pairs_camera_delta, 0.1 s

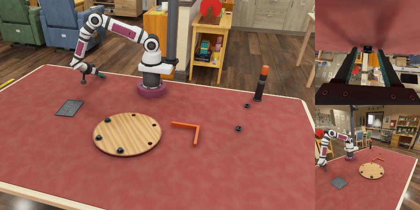R -366 -192 1596, 33 14 93, -90 -24 36, 48. Camera 724, 1 -84 -54

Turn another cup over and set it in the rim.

position x=+0 y=+2 z=+1 rotation rx=-0.1 ry=-0.1 rz=+0.0
